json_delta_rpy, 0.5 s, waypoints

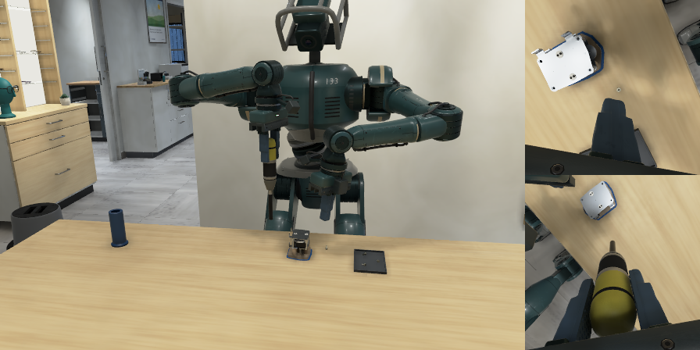R 460 -81 262, 0 0 -100, 92 -40 0, 35. L 450 62 100, -2 -14 -99, -76 65 -8, 0. Base. Camera 1529 115 530, -94 -19 -28, -19 98 -3

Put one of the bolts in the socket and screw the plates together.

{"right": {"position": {"x": -0.2, "y": 0.3, "z": 1.3}, "grip": 0.00}, "left": {"position": {"x": -12.7, "y": -4.0, "z": -80.8}, "rotation": {"roll": 7.8, "pitch": -1.1, "yaw": -4.3}, "grip": 0.02}}
